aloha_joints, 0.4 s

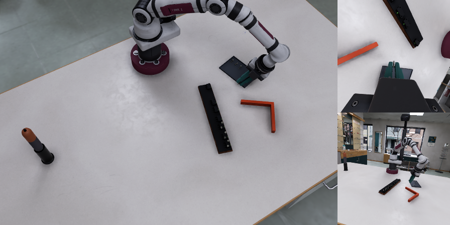R joints -37 58 69 -28 92 74, 330 244 55, -33 -25 -91, -83 -37 41, 6. Camera 888 -409 1184, -44 25 -86, 50 86 -1
[-0.642, 1.017, 1.205, -0.488, 1.602, 1.293, 0.08]

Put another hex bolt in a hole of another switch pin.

[-0.333, 1.064, 1.156, -0.312, 1.730, 0.717, 0.07]
